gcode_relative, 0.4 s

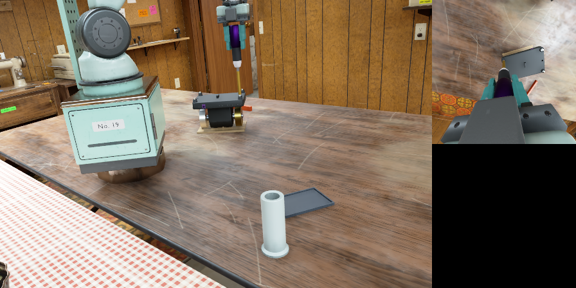R 347 224 290, 0 0 -100, -96 29 0, 35. Camera 243 -975 408, 0 94 -35, 99 -4 -10

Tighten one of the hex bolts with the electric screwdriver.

G91 G1 X0.3 Y0.0 Z-6.9 A0.0 B0.0 C0.0 S0.0
